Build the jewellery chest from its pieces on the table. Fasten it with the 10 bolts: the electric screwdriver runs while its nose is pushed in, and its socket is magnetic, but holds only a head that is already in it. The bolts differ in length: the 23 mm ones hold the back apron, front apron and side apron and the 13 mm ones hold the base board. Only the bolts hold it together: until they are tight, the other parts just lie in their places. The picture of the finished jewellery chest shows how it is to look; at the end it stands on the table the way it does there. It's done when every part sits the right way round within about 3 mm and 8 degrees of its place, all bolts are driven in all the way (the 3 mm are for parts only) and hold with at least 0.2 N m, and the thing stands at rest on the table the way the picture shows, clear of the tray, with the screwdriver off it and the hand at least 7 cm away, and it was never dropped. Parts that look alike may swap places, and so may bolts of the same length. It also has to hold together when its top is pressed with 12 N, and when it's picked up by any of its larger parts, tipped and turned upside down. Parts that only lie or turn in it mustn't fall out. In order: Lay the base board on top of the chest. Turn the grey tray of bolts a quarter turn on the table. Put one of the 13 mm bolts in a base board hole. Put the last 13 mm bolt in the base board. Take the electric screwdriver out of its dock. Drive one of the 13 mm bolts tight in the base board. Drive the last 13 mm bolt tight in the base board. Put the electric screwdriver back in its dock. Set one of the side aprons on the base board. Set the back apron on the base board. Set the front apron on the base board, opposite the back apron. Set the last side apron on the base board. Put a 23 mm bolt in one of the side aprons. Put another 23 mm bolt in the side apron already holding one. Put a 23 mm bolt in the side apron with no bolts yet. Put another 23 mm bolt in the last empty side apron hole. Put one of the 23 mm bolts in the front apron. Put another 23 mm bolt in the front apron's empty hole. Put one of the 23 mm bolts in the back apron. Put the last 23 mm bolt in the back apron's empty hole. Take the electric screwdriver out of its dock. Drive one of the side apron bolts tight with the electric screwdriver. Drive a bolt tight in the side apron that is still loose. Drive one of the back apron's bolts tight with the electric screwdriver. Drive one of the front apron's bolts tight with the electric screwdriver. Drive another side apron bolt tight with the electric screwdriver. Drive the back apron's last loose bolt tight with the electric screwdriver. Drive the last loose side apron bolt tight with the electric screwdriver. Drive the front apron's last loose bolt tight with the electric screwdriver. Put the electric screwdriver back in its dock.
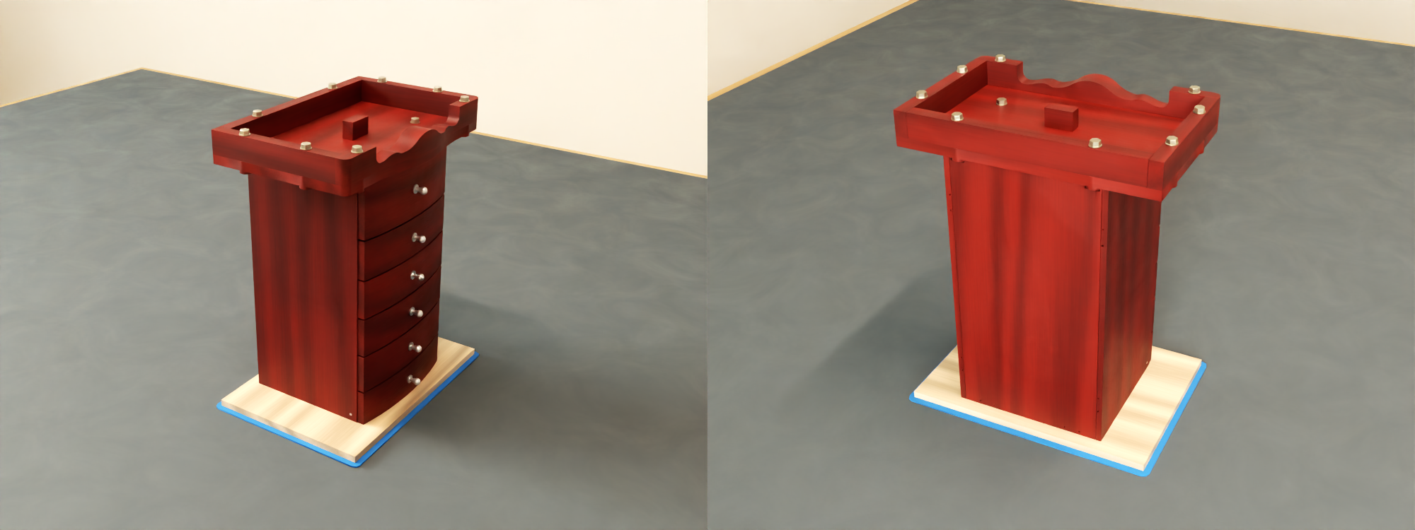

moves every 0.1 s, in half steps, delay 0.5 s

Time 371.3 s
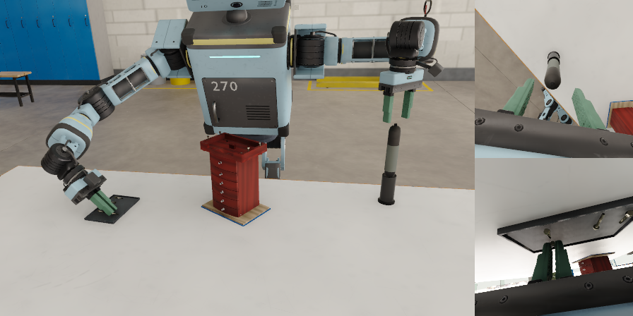C523 R403641493568570479529500596006e372581578 L603580500500600500412500452062e641543565

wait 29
R499502501
R499490501
R500476503500500503500
R507460504503500508500
R520452507507502517500
R539444505513502528500
R555438504516500536500
R565434505516502539500
R568436505518504540500
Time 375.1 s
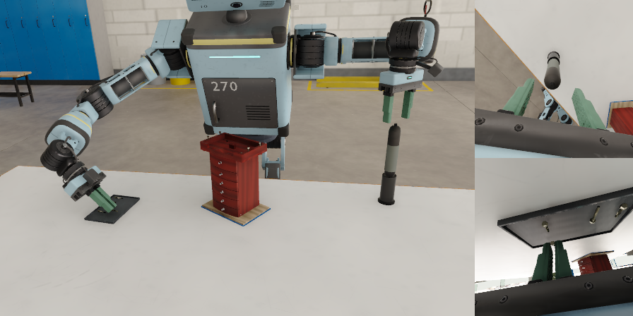C523 R403637494566572479529500596006e371580579 L603580500500600500412500452062e641543565

R567438506516504542500
R568442505516502542500
R568442505516504542500
R570442506516504542500e565450416
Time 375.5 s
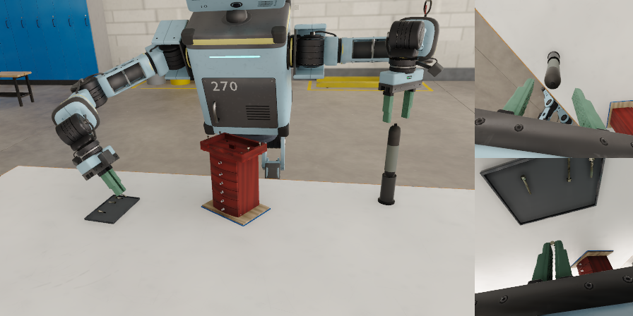C523 R413624495548586486531498595006e368572578 L603580500500600500412500452062e641543565

R570440506516504542500
R573436506516504542500e592436419
R575438506515502540500e602416425
R577442504514502542500e614402436
